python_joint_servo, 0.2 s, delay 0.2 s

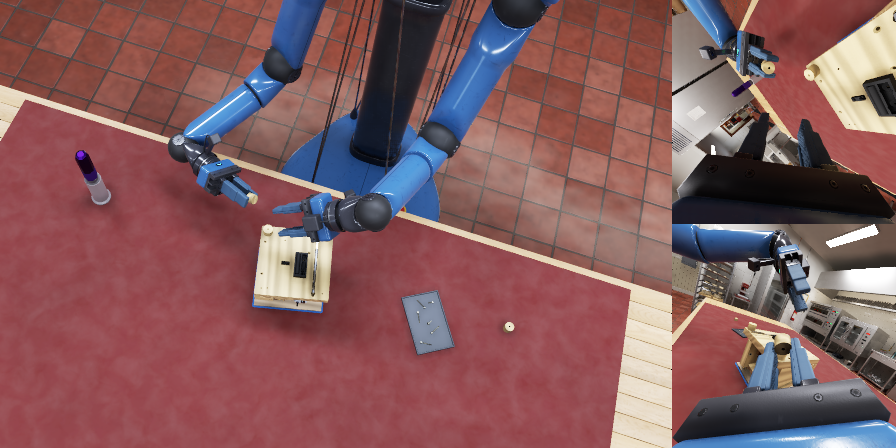R joints 33 8 72 97 -99 47, 505 -232 166, 42 90 14, 72 -42 56, 21. L joints -19 25 92 48 -85 -9, 567 -124 250, 11 -82 -56, 65 49 -58, 42. Torso joints 675. Base. Camera 1170 51 1660, -41 -4 -91, -29 95 9
right.servo_j([0.578, 0.145, 1.256, 1.691, -1.735, 0.823])
right.gripper.move(0.021)
left.servo_j([-0.324, 0.435, 1.603, 0.844, -1.489, -0.150])
left.gripper.move(0.042)
torso.move(0.675)
base.move(0.000, 0.000, 0.000)

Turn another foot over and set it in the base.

right.servo_j([0.366, 0.137, 1.144, 2.018, -1.656, 0.844])
right.gripper.move(0.011)
left.servo_j([-0.310, 0.308, 1.696, 0.966, -1.434, -0.152])
